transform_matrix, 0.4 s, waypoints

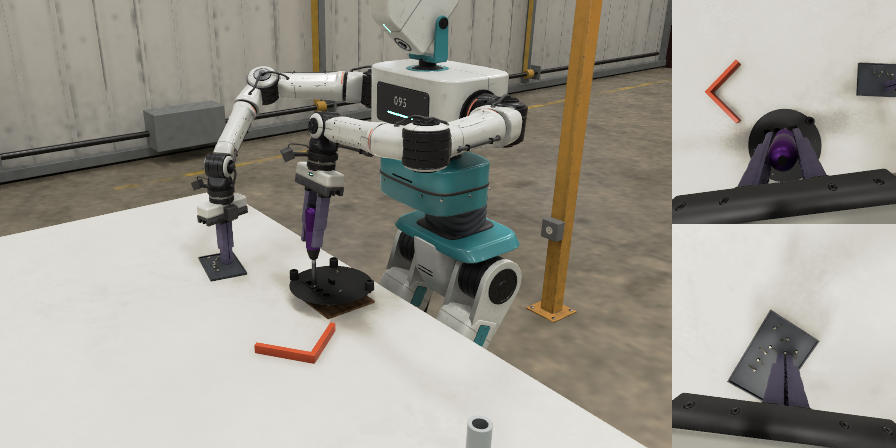R 515 -264 15, 0 0 -100, -96 -27 0, 2. L 424 44 162, 18 1 -98, 5 -100 0, 33. Base. Camera 1081 1237 751, -48 -79 -38, -85 52 -2
right matrix: 0.267 -0.964 0.002 0.515 -0.964 -0.267 0.002 -0.264 -0.001 -0.002 -1.000 0.015; gripper: 0.002
left matrix: 0.983 0.047 0.176 0.424 0.046 -0.999 0.011 0.044 0.176 -0.003 -0.984 0.162; gripper: 0.033
base: 0.000 0.000 0.000

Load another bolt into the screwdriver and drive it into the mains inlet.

right matrix: 0.265 -0.964 0.001 0.516 -0.964 -0.265 0.001 -0.264 -0.001 -0.001 -1.000 0.014; gripper: 0.000
left matrix: 0.983 0.047 0.175 0.423 0.046 -0.999 0.009 0.044 0.176 -0.001 -0.984 0.157; gripper: 0.023
